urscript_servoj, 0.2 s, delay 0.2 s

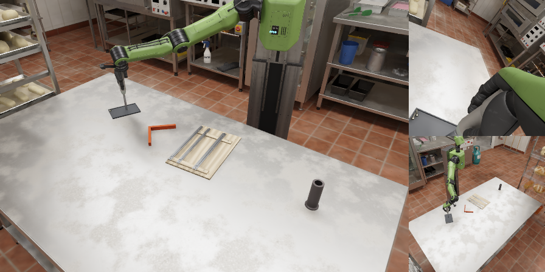R joints 40 54 37 -101 99, 341 -712 148, -5 1 -100, -81 -59 3, 22, tips 16 21 124, 24 57 125, 6 58 125, -11 43 57. Torso joints 709. Base. Camera 1537 94 845, -77 -24 -59, -30 95 0
servoj([0.7011, 0.9378, 0.6400, -1.7688, 1.7210])
rq_move(197)
set_thumb([0.016, 0.021, 0.124])
set_index([0.024, 0.057, 0.125])
set_middle([0.006, 0.058, 0.125])
set_ring([-0.011, 0.043, 0.057])
set_torso([0.709])
set_base([0.000, 0.000, 0.0000])

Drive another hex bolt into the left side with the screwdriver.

servoj([0.7047, 0.9358, 0.6378, -1.7936, 1.7515])
rq_move(236)
set_thumb([0.017, 0.041, 0.120])
set_index([0.022, 0.048, 0.122])
set_middle([0.006, 0.050, 0.121])
set_ring([-0.011, 0.044, 0.056])
